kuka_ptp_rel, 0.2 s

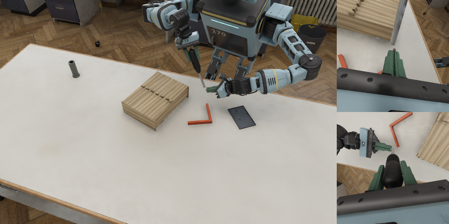R joints 128 22 -74 90 106 -85 44, 515 3 302, 1 43 -90, 46 -80 -38, 36. L joints 117 52 -100 103 136 -41 114, 508 103 133, 0 -83 -56, -100 0 0, 2. Torso joints 364. Base. Camera 1453 501 1107, -54 -38 -75, -56 83 -2

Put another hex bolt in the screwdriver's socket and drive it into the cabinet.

R: PTP_REL {A1 -0.37, A2 -0.28, A3 0.52, A4 0.24, A5 -0.51, A6 -0.19, A7 -4.50}
R: GRIP(0.0)
L: GRIP(0.2)
